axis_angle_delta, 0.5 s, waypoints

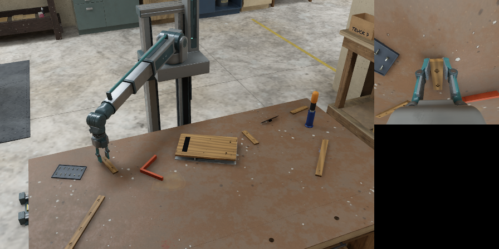R 605 -563 27, 1 0 -100, -33 94 0, 29. Base. Camera 2113 -634 1209, -78 27 -56, 34 94 -2

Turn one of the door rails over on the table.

position: -0.1 0.1 -1.2; rotation: -0.28 0.95 0.14 0.6; gripper: 2.0
